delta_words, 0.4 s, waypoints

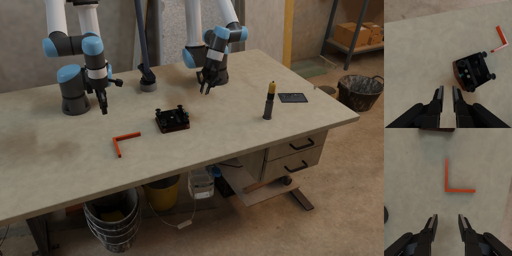R -371 754 1193, 0 100 0, 40 0 -91, 40. L 71 783 1406, -26 91 -33, -96 -27 4, 17. Camera 1715, 1 59 81, 100 -1 0

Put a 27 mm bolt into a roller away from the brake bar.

R right 0 L right 89 up 40 away 7 tipaway 14 ccw 30 tipleft 3 open 4
